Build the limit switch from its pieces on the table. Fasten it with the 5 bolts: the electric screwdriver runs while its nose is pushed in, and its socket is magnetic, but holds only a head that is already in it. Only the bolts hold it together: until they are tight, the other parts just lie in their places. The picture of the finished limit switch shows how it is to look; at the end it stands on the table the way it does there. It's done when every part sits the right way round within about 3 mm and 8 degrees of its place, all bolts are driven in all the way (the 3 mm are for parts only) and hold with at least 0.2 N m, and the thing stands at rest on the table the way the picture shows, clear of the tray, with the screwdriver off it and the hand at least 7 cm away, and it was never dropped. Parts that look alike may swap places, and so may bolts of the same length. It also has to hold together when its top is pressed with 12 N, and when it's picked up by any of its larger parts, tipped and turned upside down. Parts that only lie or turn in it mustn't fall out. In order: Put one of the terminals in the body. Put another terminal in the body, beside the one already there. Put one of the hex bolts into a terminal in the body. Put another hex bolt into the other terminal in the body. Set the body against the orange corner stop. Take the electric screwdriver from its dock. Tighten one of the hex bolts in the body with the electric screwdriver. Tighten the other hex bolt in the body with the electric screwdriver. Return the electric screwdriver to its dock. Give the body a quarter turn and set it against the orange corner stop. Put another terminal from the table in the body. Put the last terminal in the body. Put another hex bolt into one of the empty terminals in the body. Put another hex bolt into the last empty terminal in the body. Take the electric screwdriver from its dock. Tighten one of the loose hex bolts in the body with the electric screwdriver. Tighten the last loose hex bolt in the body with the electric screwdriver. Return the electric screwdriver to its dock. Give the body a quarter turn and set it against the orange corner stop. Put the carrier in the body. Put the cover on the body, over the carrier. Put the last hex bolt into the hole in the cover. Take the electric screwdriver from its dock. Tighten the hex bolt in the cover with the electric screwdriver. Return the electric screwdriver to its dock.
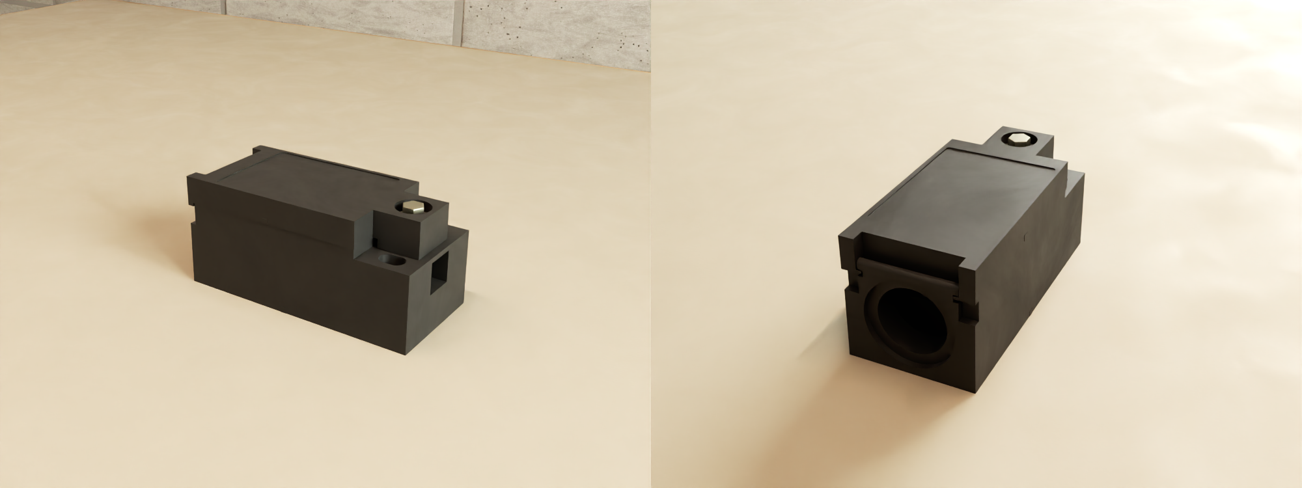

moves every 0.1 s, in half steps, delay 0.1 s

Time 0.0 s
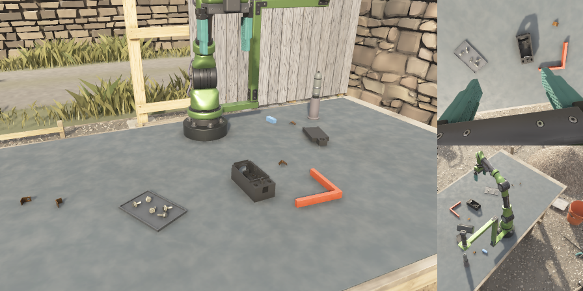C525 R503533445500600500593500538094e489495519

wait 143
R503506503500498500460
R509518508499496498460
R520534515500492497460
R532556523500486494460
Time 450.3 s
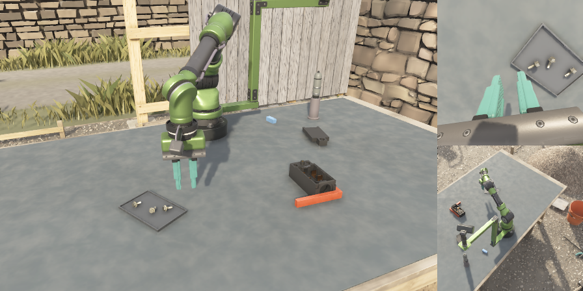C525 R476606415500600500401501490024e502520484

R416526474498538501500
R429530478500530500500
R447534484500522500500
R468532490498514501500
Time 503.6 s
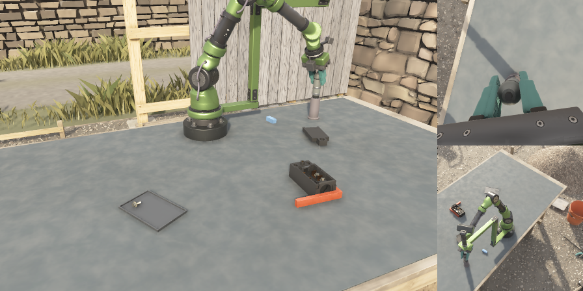C525 R600587580530590532573500431030e519501532

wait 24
R500490500
R500470500
R502444499
R503420497
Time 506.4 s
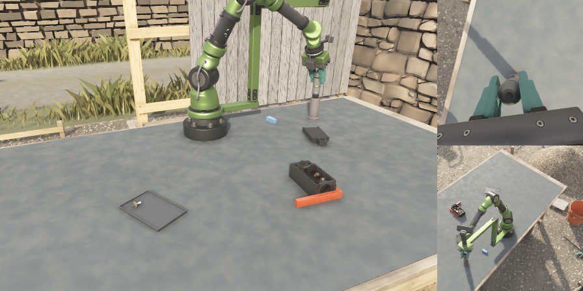C525 R600584580530590532573500431030e518500532

R504406499
R502402499
R496414480500498500500
R488432448
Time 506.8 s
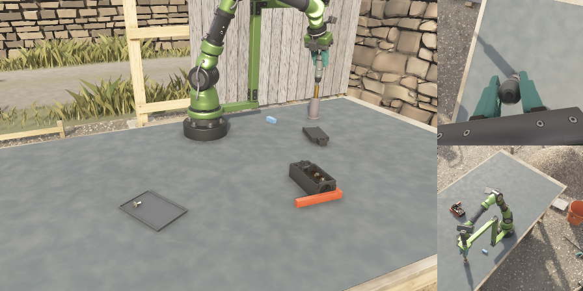C525 R600565579530590532573500431030e512497534

R480454420500496500500
R476472406500496500500
R473488397500494500500
R472500393500494500500
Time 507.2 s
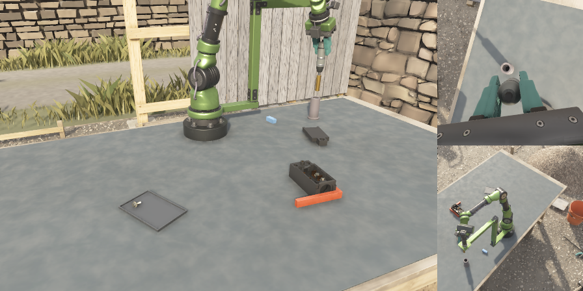C525 R596554564529590533574500433030e503494534

R474504391500494500500
R474506394498494501500
R475504396498494501500
R475504393498494501500
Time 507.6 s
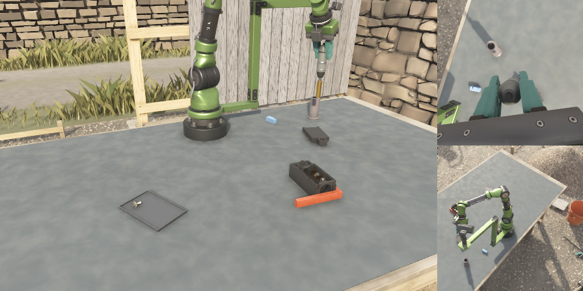C525 R590555542528590534577500437030e498494533

R475504393500492500500
R477504394500492500500
R475506396500494500500
R475506396500494500500e504512449
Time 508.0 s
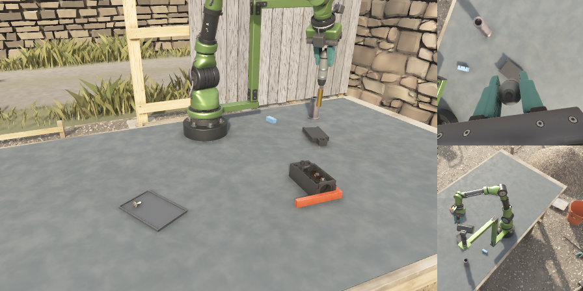C525 R586555522526590535580500441030e499495527

R476506397500492500500
R478506399500492500500
R475508398500492500500
R473508397499494498500
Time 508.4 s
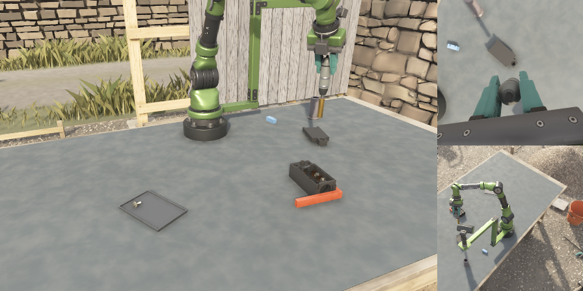C525 R580557496523590537584500446030e500498516

R474510394499494498500
R472516393500494500500
R472518395500494500500
R475518398500494500500
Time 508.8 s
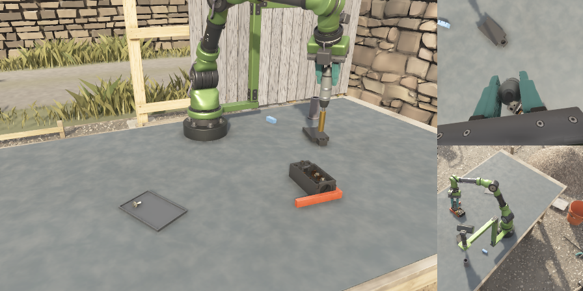C525 R574560473522590538587500450030e503505502

R478520399498494501500
R479526400500496500500
R479532413500496500500
R482536429
